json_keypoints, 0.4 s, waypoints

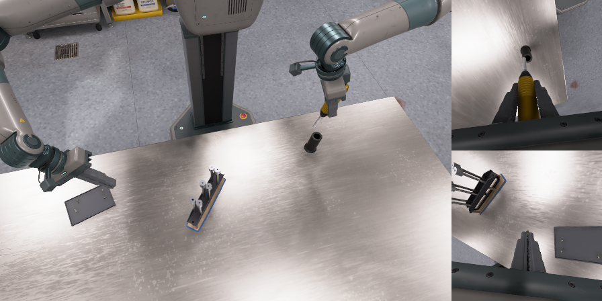R 511 -457 124, 9 50 -86, 4 -86 -50, 2. L 494 242 277, 3 36 -93, -98 20 5, 33. Camera 922 -217 922, -48 15 -87, 25 97 3
{"right": {"points": [500.6, -517.9, 227.1, 510.8, -447.9, 129.5, 511.7, -466.6, 118.6]}, "left": {"points": [491.1, 198.3, 388.9, 468.2, 247.0, 278.4, 520.4, 236.5, 275.8]}}

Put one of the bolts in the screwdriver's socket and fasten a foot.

{"right": {"points": [509.0, -498.2, 234.3, 519.7, -396.3, 171.0, 532.5, -406.8, 159.5]}, "left": {"points": [507.7, 113.7, 436.4, 512.7, 149.6, 321.6, 529.6, 138.3, 320.6]}}
